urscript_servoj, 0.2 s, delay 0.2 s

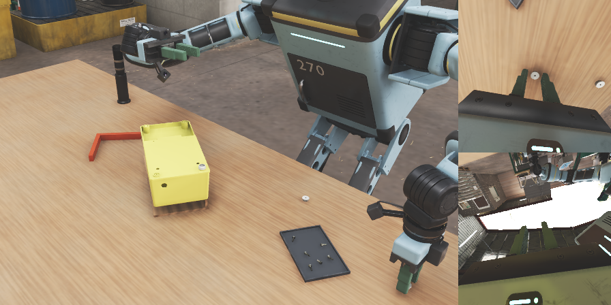R joints 89 44 -45 98 -34 51 -64, 535 -94 338, 0 100 8, -100 0 0, 28. L joints 128 70 -117 93 -88 70 -68, 491 474 18, -1 0 -100, -100 0 1, 28. Torso joints 356. Base. Camera 1160 668 656, -61 -61 -51, -71 70 0
servoj([1.5468, 0.7658, -0.7781, 1.7097, -0.5958, 0.8920, -1.1133]) # right
rq_move(190) # right
servoj([2.2363, 1.2152, -2.0444, 1.6173, -1.5397, 1.2199, -1.1867]) # left
rq_move(190) # left
set_torso([0.356])
set_base([0.000, 0.000, 0.0000])

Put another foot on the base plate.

servoj([1.5464, 0.7653, -0.7777, 1.7091, -0.5954, 0.8926, -1.1143]) # right
servoj([2.2314, 1.2155, -2.0449, 1.6171, -1.5416, 1.2153, -1.1782]) # left
rq_move(201) # left
set_base([0.000, 0.000, -0.0001])
